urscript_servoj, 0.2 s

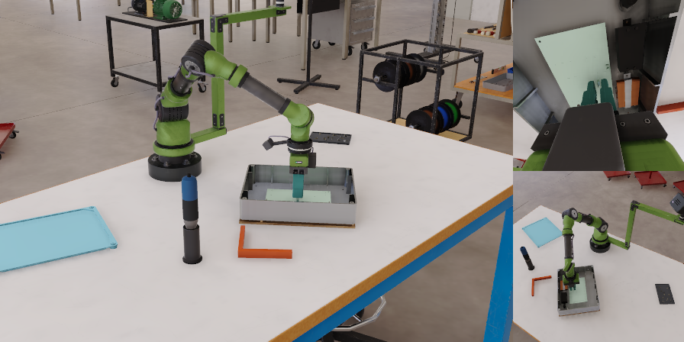R joints 23 46 47 93 -58 69 -23, 459 72 56, 0 -1 -100, 64 -77 1, 12. Camera 1523 -1155 803, -65 65 -39, 71 71 0
servoj([0.4069, 0.8083, 0.8285, 1.6166, -1.0151, 1.2128, -0.3948])
rq_move(223)

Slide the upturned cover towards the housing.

servoj([0.4206, 0.7506, 0.8497, 1.5979, -0.9846, 1.2817, -0.4490])
rq_move(158)
